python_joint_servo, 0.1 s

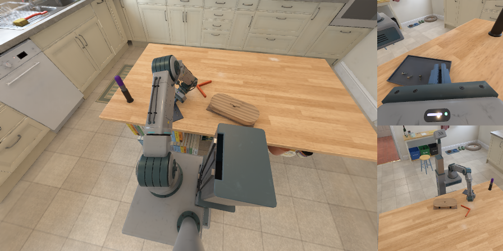R joints 81 64 -18 78 44 104 14, 163 -448 17, 56 71 -43, 78 -62 0, 6. Torso joints 431. Base. Head -80 58. Camera -65 82 668, 9 -52 -85, -99 -17 0
arm.servo_j([1.416, 1.122, -0.314, 1.360, 0.760, 1.813, 0.238])
arm.gripper.move(0.006)
torso.move(0.431)
base.move(0.000, 0.000, 0.000)
head.move(-1.397, 1.014)

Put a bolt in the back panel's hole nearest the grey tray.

arm.servo_j([1.409, 1.089, -0.320, 1.383, 0.755, 1.811, 0.241])
arm.gripper.move(0.000)
head.move(-1.395, 1.014)
